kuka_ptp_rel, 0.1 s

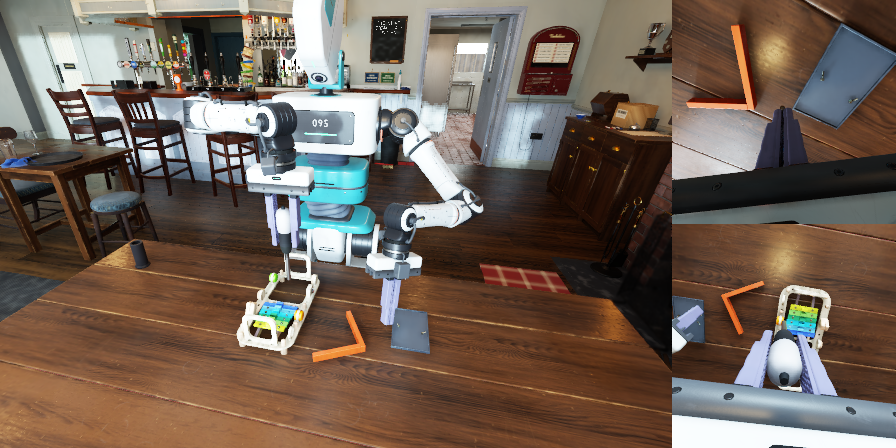R joints 100 5 -92 67 100 -93 62, 510 10 292, -1 0 -100, 0 -100 0, 34. L joints 28 42 -38 109 42 -91 74, 475 250 76, 26 -2 -96, -52 84 -16, 2. Torso joints 409. Base. Camera 1101 245 644, -88 -18 -45, -20 98 1

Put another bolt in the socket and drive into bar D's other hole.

R: GRIP(24.4)
L: PTP_REL {A1 0.21, A2 0.95, A3 -2.61, A4 2.37, A5 -2.37, A6 2.21, A7 -5.99}
L: GRIP(0.0)
